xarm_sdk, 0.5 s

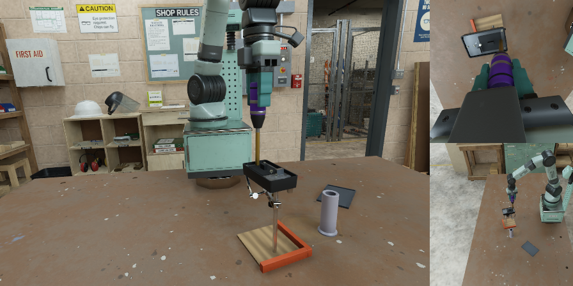R 390 71 355, -1 0 -100, -96 -27 1, 36. Camera 917 -73 391, -97 7 -24, 8 100 -4
arm.set_servo_cartesian([389.6, 70.6, 355.1, 179.4, 0.0, -74.5])
arm.set_gripper_position(329)

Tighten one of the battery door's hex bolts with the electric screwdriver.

arm.set_servo_cartesian([389.5, 70.6, 350.9, 179.5, 0.1, -74.5])
arm.set_gripper_position(239)
